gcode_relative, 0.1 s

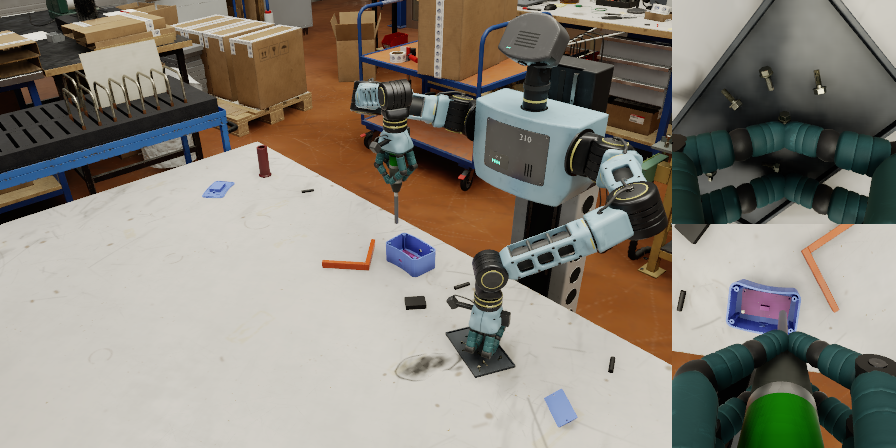R 417 -138 260, 0 0 -100, 18 -98 0, 0, tips 21 -4 126, 19 8 128, -19 11 129, -19 -13 130. L 507 255 -5, -1 3 -100, -93 -36 0, 0, tips 19 5 108, 19 -5 108, -19 -5 109, -19 6 108. Base. Camera 1330 863 929, -50 -70 -51, -79 61 -6

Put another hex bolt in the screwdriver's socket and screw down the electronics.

T2 G91 G1 X-0.2 Y0.0 Z6.4
T2 M100 (thumb) 0.0 -1.1 -0.8
